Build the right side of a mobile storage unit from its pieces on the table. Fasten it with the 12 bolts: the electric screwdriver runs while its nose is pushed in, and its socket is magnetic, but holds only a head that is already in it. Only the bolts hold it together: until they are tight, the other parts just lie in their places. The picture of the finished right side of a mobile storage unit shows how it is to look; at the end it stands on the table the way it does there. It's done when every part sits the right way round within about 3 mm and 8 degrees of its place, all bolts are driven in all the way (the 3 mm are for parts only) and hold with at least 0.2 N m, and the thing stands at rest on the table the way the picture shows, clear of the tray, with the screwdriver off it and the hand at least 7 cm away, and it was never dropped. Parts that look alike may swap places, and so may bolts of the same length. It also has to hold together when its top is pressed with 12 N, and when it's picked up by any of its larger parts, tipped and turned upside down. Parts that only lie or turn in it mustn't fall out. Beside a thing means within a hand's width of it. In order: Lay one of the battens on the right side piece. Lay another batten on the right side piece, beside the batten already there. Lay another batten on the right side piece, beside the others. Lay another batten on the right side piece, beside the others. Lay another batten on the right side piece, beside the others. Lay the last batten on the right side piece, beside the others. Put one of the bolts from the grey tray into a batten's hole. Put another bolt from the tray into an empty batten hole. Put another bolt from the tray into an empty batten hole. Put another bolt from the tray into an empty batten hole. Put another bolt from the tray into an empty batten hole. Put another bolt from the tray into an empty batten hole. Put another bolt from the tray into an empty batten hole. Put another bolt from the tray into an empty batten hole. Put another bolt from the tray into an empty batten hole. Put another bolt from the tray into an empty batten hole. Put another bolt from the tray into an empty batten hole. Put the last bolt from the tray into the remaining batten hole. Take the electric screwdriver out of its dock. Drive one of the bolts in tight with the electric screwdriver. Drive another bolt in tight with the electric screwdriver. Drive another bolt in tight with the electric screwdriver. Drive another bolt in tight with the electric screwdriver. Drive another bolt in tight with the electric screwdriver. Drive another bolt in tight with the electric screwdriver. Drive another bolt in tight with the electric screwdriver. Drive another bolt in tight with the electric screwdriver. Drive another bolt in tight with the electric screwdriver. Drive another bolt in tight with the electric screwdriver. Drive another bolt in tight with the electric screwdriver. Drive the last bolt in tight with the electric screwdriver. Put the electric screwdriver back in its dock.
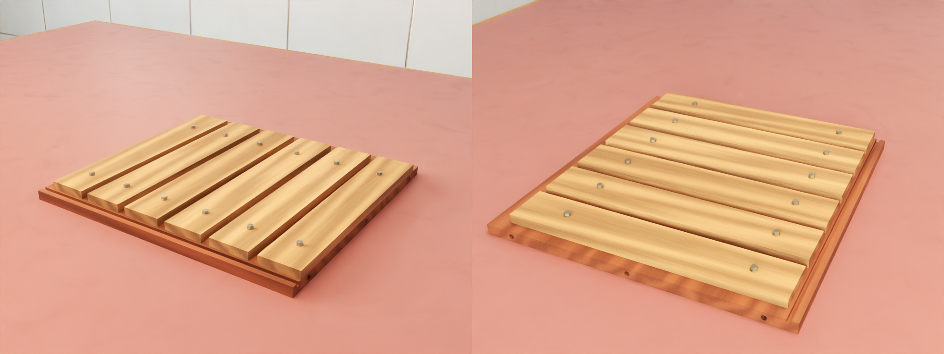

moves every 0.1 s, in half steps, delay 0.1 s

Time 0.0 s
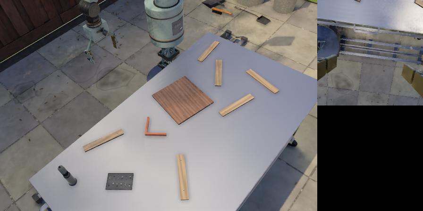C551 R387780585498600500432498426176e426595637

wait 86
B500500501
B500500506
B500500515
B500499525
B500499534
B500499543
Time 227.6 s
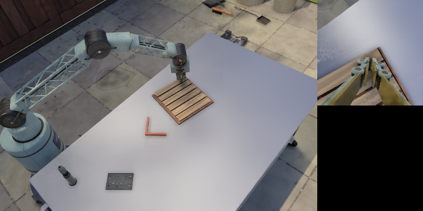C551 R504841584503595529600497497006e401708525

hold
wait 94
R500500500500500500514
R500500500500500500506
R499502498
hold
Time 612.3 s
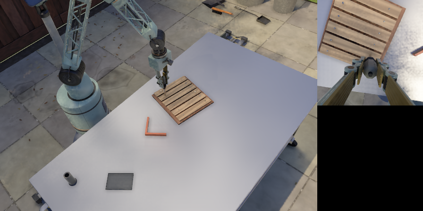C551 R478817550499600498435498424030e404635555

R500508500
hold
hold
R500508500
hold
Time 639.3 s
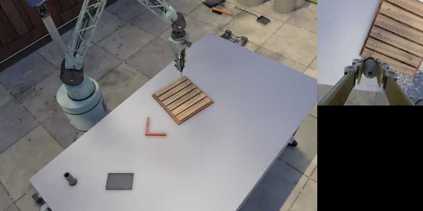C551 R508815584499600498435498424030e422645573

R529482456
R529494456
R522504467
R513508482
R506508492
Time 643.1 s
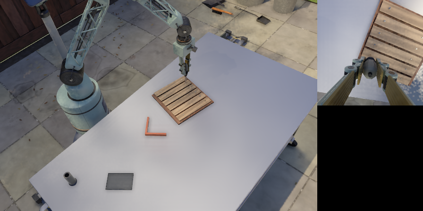C551 R514816574499600499435498424030e427648568

R500508500
hold
R500508500
hold
hold
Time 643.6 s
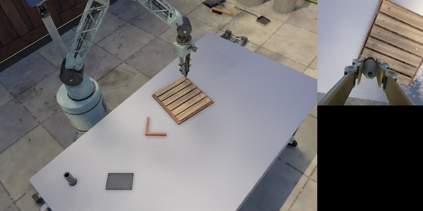C551 R515816574499600499435498424030e427648568

hold
R498510501
hold
hold
hold
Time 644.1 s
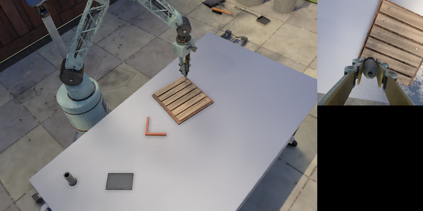C551 R514817575499600498435498424030e427648568

hold
R499508498
hold
hold
R500510500
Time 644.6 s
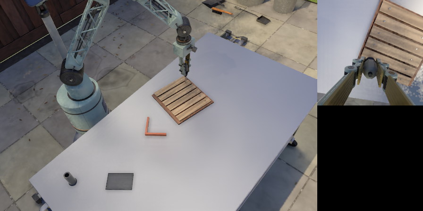C551 R514817574499600499435499424030e427648568

hold
hold
hold
hold
hold
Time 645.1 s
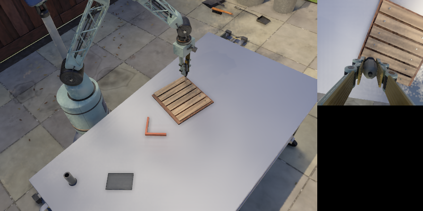C551 R514817574499600499435498424030e427648568

hold
hold
hold
hold
hold
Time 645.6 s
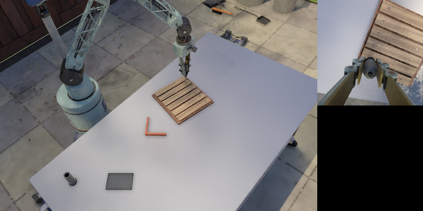C551 R514817574499600499435498424030e427648568

R500508500
hold
R500510500
hold
R498508501
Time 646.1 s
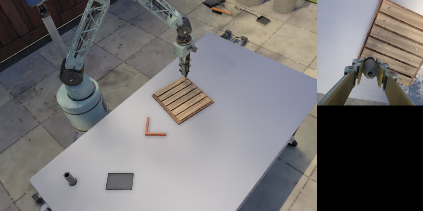C551 R515817574499600499435498424030e427649568

hold
hold
hold
R500508500
hold
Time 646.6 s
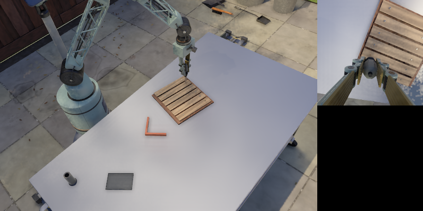C551 R514817575499600498435498424030e427648568

R500508500
hold
hold
R499508498
hold
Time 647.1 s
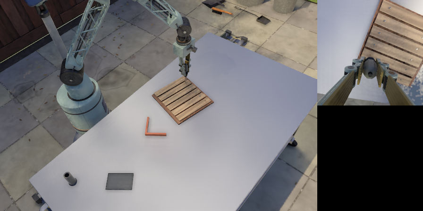C551 R514817575499600498435498424030e427649568

R500510500
hold
hold
R500508500
hold
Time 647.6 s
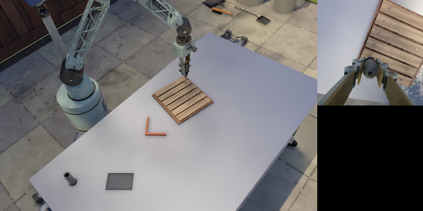C551 R514818575499600498435498424030e427649568

hold
R498510501
hold
hold
R500508500
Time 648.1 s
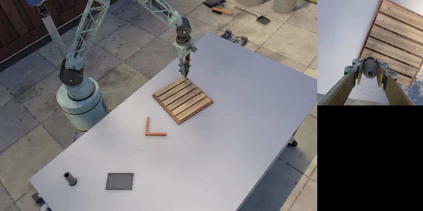C551 R514818575500600498435498424030e427648568

hold
hold
hold
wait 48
R500506500
R500498500
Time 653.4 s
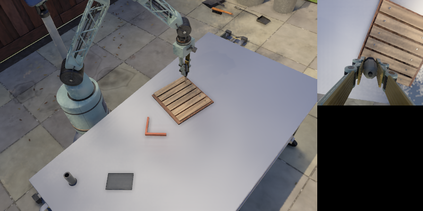C551 R514818574499600498435498424030e427649568

R500490500
R500486500
R503480495
R511468480
R522470467
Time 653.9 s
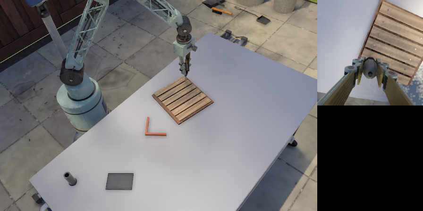C551 R515814574499600498435498424030e426648568

R528484459502500499500
R528496459
R522508469
R515510481
hold
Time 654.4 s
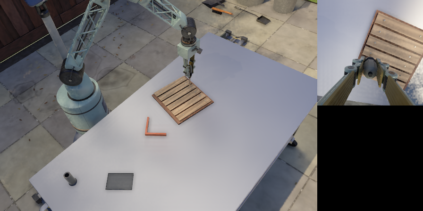C551 R521812565499600500435499424030e428649562

hold
R498498501
hold
hold
hold
hold
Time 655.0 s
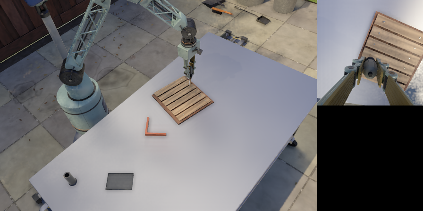C551 R521813564499600499435499424030e428649562

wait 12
R500502500
R499506498
R499510498
R499510498
R500510500
R500512500
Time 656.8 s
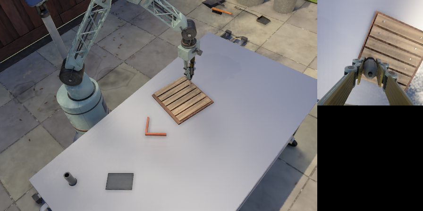C551 R521815564499600499435499424030e429650562

R500512500
hold
hold
hold
R500508500
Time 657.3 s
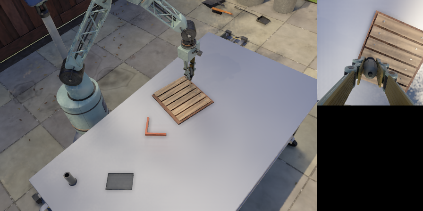C551 R521816564500600499435499424030e430650562

hold
R500508500
R498508501
hold
R500508500
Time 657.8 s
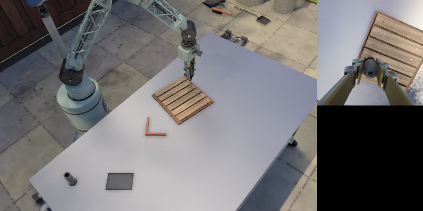C551 R521816564500600499435499424030e430650562

R501508502
R501510502
hold
R498510501
hold
